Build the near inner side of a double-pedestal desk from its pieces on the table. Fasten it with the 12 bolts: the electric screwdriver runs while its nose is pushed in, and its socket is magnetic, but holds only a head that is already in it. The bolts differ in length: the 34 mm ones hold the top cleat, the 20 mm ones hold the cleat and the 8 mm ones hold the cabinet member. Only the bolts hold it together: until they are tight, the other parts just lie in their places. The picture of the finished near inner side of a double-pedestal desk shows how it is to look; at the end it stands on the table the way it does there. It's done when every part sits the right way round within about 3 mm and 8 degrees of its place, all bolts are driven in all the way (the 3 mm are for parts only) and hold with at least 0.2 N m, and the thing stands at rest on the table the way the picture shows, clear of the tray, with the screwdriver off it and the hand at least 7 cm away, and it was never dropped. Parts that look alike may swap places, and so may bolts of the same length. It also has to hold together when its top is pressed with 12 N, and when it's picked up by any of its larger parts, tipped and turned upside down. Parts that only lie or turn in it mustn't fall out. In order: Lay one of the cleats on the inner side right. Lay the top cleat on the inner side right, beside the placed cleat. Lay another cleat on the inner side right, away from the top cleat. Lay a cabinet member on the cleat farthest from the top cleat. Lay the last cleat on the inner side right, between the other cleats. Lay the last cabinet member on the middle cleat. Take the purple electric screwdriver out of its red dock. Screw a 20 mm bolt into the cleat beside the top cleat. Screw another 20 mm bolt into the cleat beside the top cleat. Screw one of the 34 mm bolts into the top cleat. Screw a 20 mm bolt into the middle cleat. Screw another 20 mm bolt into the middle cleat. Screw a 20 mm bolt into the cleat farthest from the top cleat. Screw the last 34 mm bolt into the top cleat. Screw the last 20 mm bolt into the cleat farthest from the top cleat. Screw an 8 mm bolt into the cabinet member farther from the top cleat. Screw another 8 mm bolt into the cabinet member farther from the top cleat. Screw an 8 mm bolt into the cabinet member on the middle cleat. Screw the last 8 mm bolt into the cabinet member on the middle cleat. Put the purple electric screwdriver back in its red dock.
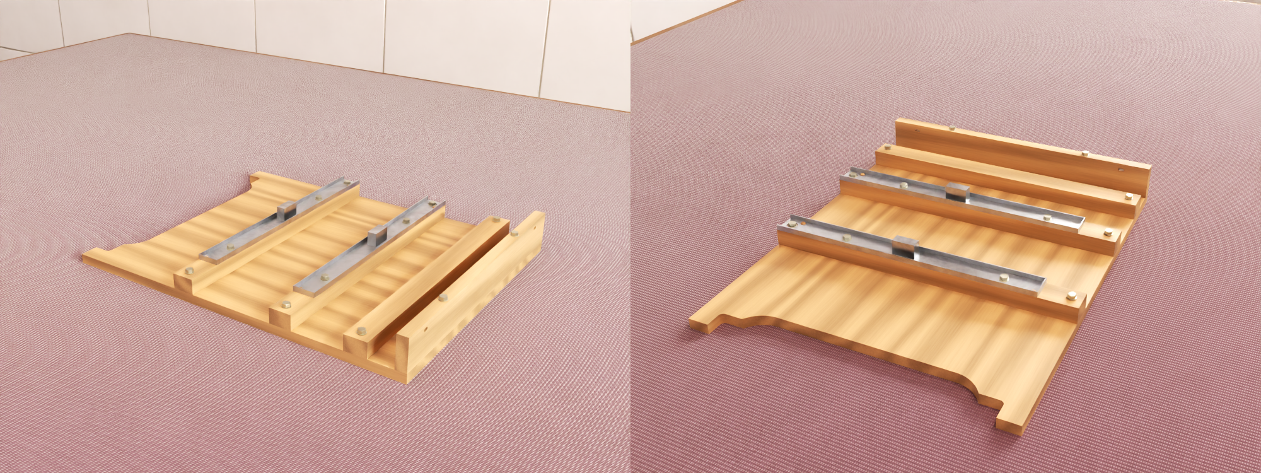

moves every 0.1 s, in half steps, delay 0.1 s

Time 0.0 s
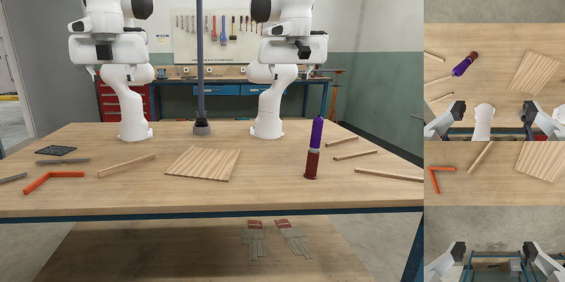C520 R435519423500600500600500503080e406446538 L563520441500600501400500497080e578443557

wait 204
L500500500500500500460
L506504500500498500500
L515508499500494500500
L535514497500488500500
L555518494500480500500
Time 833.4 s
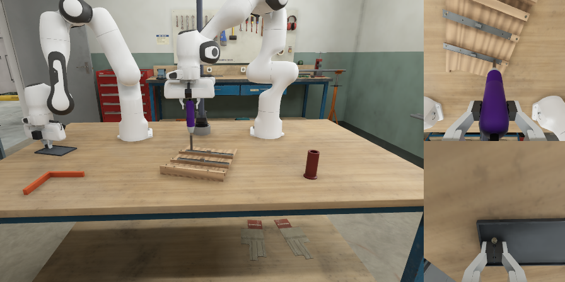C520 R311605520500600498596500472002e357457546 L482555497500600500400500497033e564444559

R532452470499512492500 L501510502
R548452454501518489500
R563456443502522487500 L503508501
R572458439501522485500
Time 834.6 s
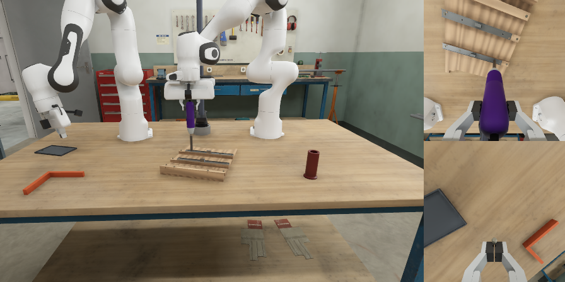C520 R351583491526597496572478434002e389444547 L481556497500600500400500497033e564445558

R597486456506518481500 L501508502
R598486458506518481500
R598484458508520480500
R600488459508518480500 L501508502
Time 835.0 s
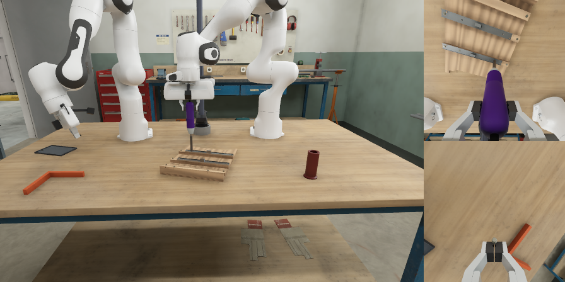C520 R374580480538592496556473422002e396444547 L481556497501600500400501497033e564445558

R602492463507518478500
R605494466510518480500
R608494469510516480500 L500508500
R609494473510514480500
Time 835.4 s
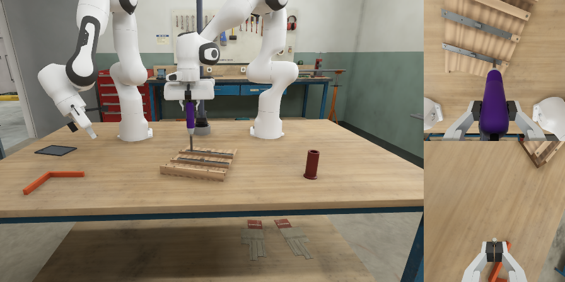C520 R395578473550587496541473413002e399444545 L481556497501600500400501497033e564445558

R608494476512516479500
R607496480514516478500 L503508501
R607498487514514480500
R607506491514514480500 L501508502
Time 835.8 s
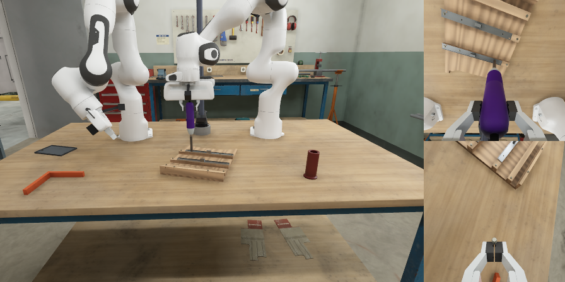C520 R418577469561579498527476407002e400445542 L481556497501600501400501497033e564445558

R605510492514514480500 L500508500
R606516494516512480500e479516450
R607516497516512480500
R606512500516512480500
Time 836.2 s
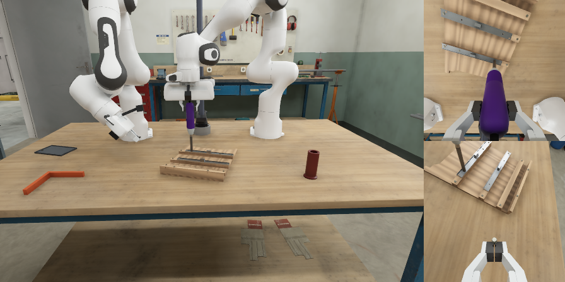C520 R440579467571570500516485402002e397448533 L481557497501600501400501497033e564445557

R605510504517512482500
R597506507517510482500
R583504508516508484500
R561500507511506488500 L501508502
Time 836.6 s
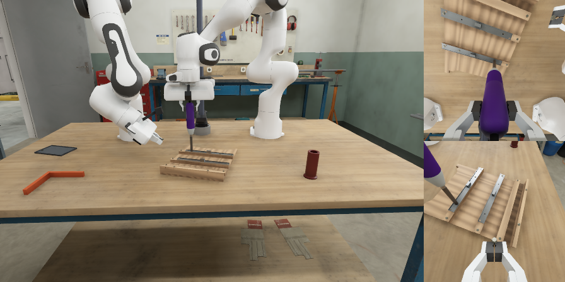C520 R458581468579561502507494400002e396452525 L481557497501600501400501497033e564445557

R542498505508504491500
R520498502e492506490
hold
hold
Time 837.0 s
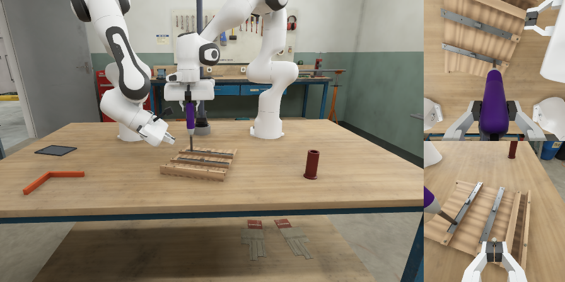C520 R468580469583556503504500400002e395454521 L481557497501600501400501497033e564445557

hold
hold
hold
hold
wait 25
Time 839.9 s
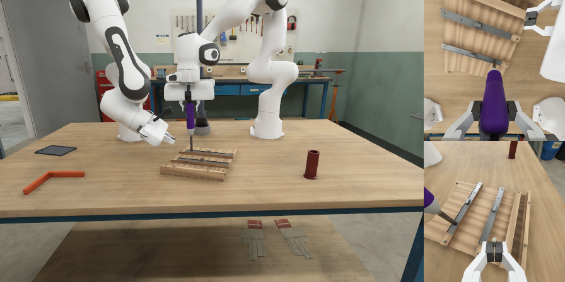C520 R468580469583556503504500400002e395454521 L481557497501600501400501497033e564445557

hold
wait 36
R504502501
R513504500 L500504500
R523506500 L502502499
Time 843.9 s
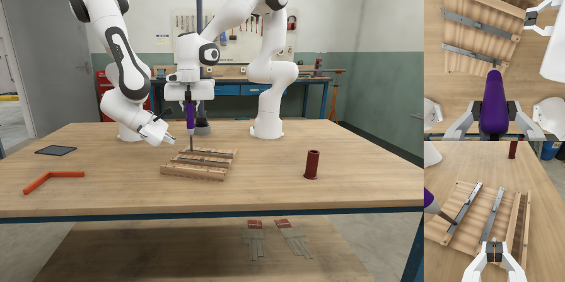C520 R469581469583556503504500400002e395455520 L481557497501600501400501497033e564445557

R536508500 L502500499
R540510501 L504500501499500504500
R537510502 L510498499501500508500
R525506500 L520500497503500514500
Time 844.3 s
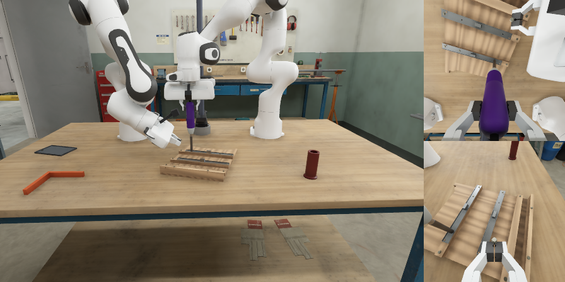C520 R476583469583556503504500400002e396458515 L482556497499600501400499497033e564444559

R515504501 L532502493505500520500
L539504491507500525500
L545506489507498527500
L547510490506498530500
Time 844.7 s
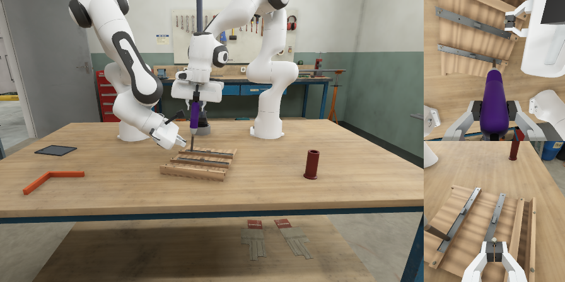C520 R478583469583556503504500400002e397459514 L488556496485599504401486497033e567443564

L550512491506498530500
L547512490507498527500
L543512490506498523500
L537508490505500521500
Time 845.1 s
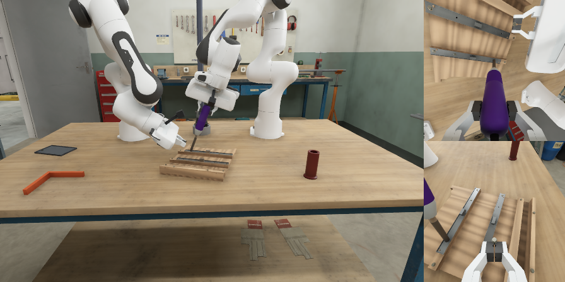C520 R478583469583556503504500400002e397458514 L499559493460591510408461495033e570443567

L529502492503500516500
L523490492503500509500
L516474486e517498513
L509456476498498501500
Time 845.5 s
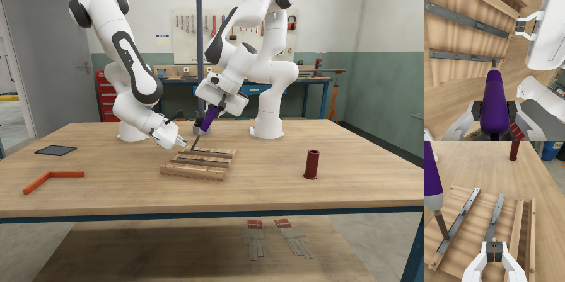C520 R478583469583556503504500400002e396458514 L504559492452587512412452494033e573443568

L500442462493498498500
L494432451490498495500
L490428440490498495500
L485428437488498496500
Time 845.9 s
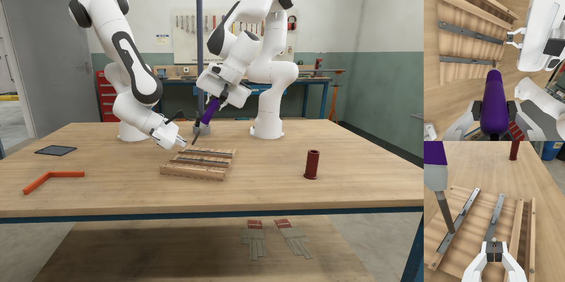C520 R478583469583556503504500400002e396458514 L504547483454589507411454495033e574442571

L484436442488498496500
L486448452490498497500
L490464465
L495476479496498501500
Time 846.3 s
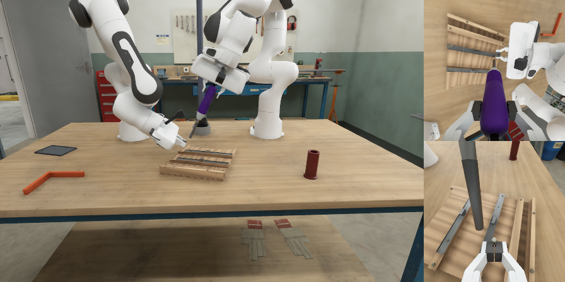C520 R478583469583556503504500400002e397458514 L501535472458591500409458497033e573442569

L497488491
hold
L500498500500500500500
hold
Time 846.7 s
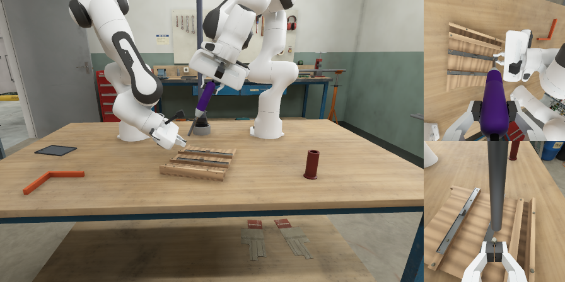C520 R478583469583556503504500400002e396458514 L501533470457590498410457497033e573442568

hold
hold
hold
hold
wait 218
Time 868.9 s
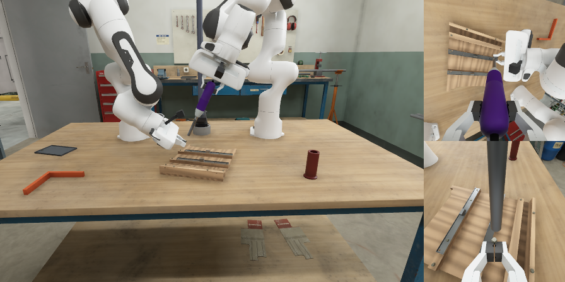C520 R478583469583556503504500400002e397458514 L501533470458591498410458497033e573442569

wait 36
R500500500500500500505
R500496500
R500492500
R501490497
R504488499
R506486498
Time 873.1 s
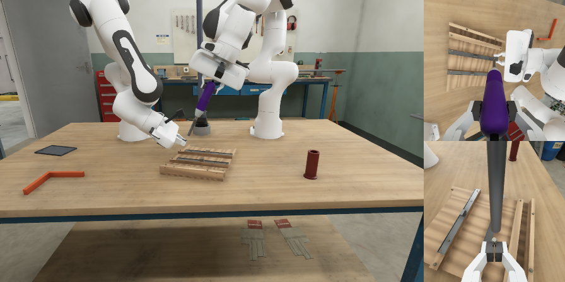C520 R479582469583556503504500400002e397457516 L501533470458591498410458497033e573442569

R508484499
R506486500
R506486500
R504488501
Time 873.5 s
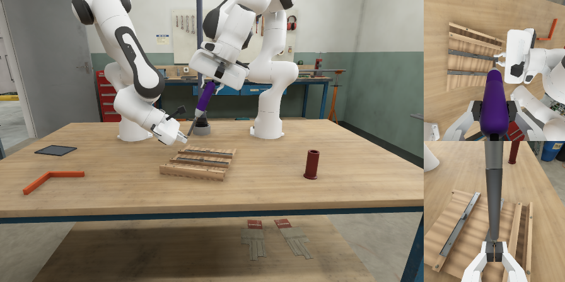C520 R480579469583556503504500400002e398455519 L501533470458591499410458497033e573442569

R504488501
R504490501
R506490500
R506490500
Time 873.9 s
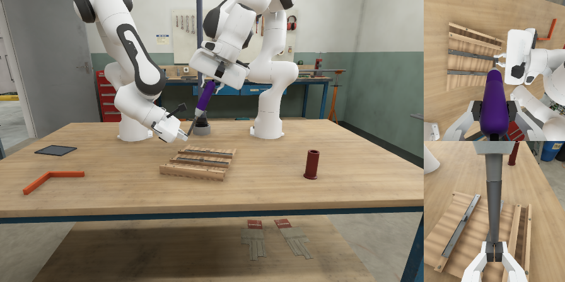C520 R481577469583556503503500400002e399454520 L501532470457590499410457497033e574442569

hold
hold
R503496501
hold
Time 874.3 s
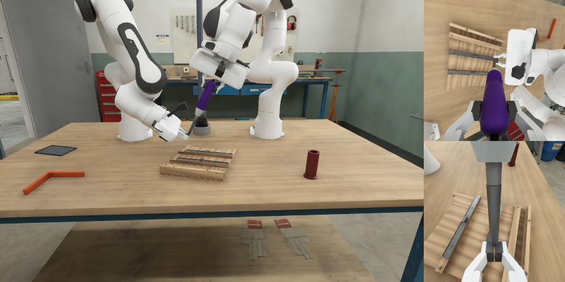C520 R481576469583556503503500400001e399454521 L501532470457590499410457497033e574442569

R502498499
R500500500
R500502500
R500502500
R500502500
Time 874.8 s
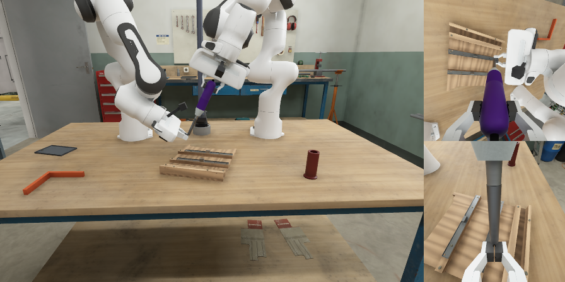C520 R481576469583556503504500400001e399454520 L501532470457590499410457497033e574442569

hold
hold
hold
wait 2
Re543488521
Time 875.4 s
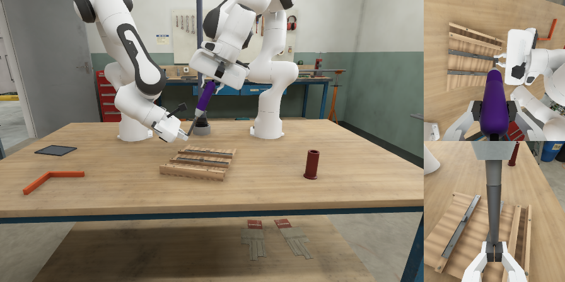C520 R481577469583556503504500400001e399455520 L501532470457591498410457497033e573442569

hold
hold
hold
hold
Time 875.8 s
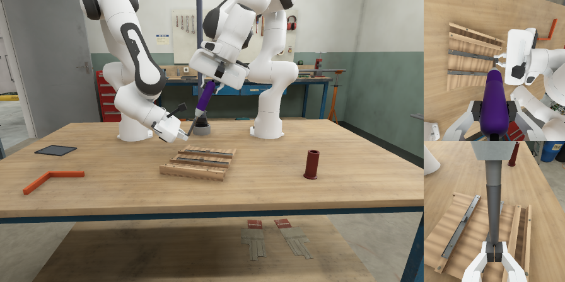C520 R481577469583556503504500400001e404453523 L501532470457590498410457497033e573442569

hold
hold
hold
hold
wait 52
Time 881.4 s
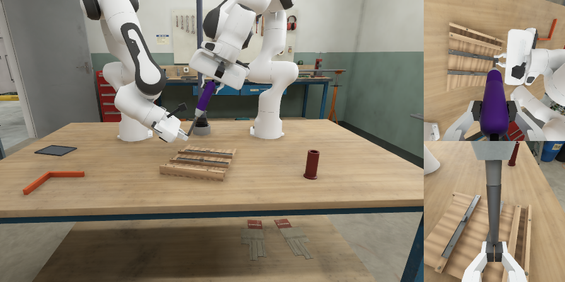C520 R481577469583556503504500400001e404453523 L501532470458591498410458497033e573442569

hold
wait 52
R500500500500500500515
R500500500500500500508
hold
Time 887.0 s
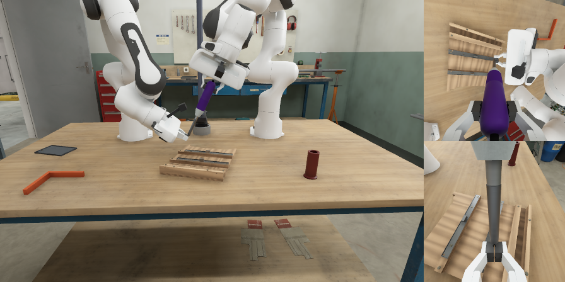C520 R481577469583556503504500400006e404453523 L501532470458591498409458497033e573442569

hold
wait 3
R498498501
R492494501
R485488499
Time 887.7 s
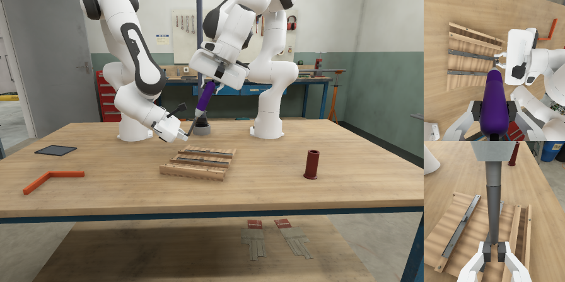C520 R480577469583556503504500400009e404453523 L501532470457590499410457497033e573442569

R476484498
R465482495503502501500
R451482492506506506500 L500504500500500494500
R443488488511510509500 L501506497499500492500
